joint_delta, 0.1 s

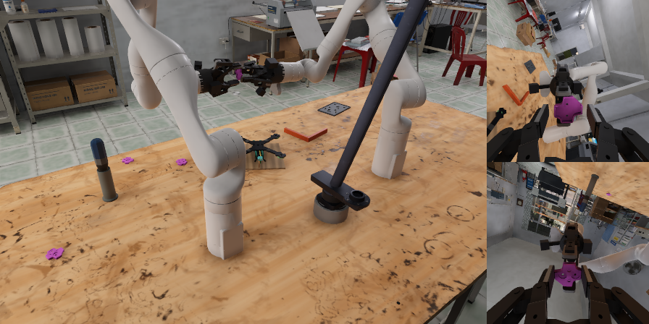R joints -23 55 -41 119 -90 63 9, 453 9 1066, 5 99 11, -94 9 -34, 41. L joints -13 42 -12 117 -84 84 87, 450 48 1073, 0 -100 0, -34 0 94, 58. Camera -542 664 1433, 72 -47 -52, -55 -84 0

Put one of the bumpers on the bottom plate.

R496499502499504502497490 L497500501500503502499500
